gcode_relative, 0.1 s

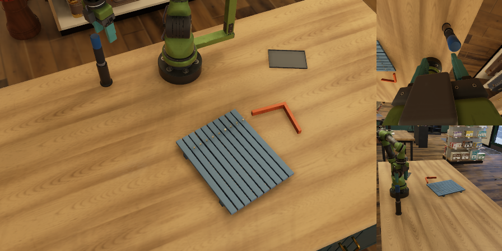R -10 -252 264, -1 7 -100, -92 -38 -2, 58. Camera 1026 -385 1171, -53 22 -82, 38 92 -1

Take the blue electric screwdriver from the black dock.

G91 G1 X-8.6 Y-9.6 Z0.3 A-0.6 B-0.4 C-4.5 S58.3
